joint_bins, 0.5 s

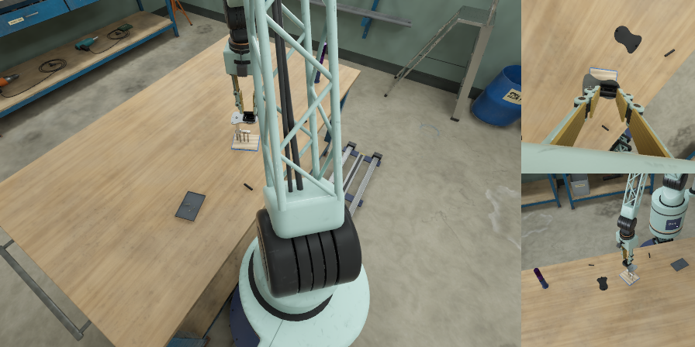R joints 46 34 120 -3 27 -160, 471 -470 208, -2 -1 -100, -89 -45 3, 42. Torso joints 166. Base. Camera 19 149 825, 31 -49 -81, -84 -54 0

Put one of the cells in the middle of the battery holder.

124 132 127 110 129 149 48 128 128 128 128
